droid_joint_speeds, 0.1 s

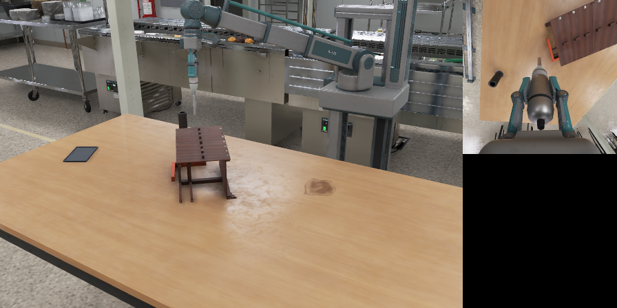R joints 30 110 192 192 8 -104 40, 769 -387 342, 14 6 -99, 92 36 16, 34. Torso joints 555. Base. Camera 2148 689 763, -76 -51 -40, -54 84 -3

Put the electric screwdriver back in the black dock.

[0.24, -0.05, -0.001, -0.001, -0.11, -0.03, -0.15, 1.00, 0.000, 0.000, 0.000, 0.00]
